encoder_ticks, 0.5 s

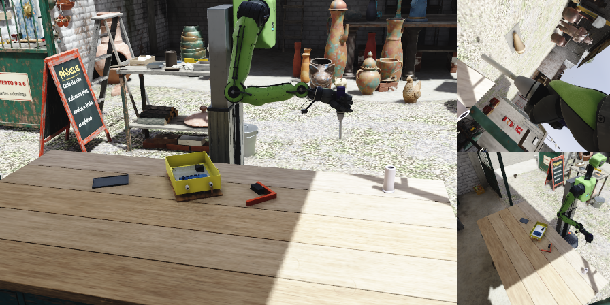R joints -13 19 113 -21 -76, 523 -284 1048, 80 -59 -10, 57 81 -17, 0, tips 37 65 102, 19 35 72, 5 34 71, -9 30 67. Torso joints 861. Base. Camera 613 -2196 1590, -29 88 -37, 95 30 -3
1899,2262,3337,1812,1183,0,37,65,102,19,35,72,5,34,71,-9,30,67,861,0,0,2048

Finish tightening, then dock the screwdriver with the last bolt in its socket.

1863,2371,3349,1819,1303,0,34,72,98,23,45,54,6,42,56,-11,42,50,861,-3,0,2076
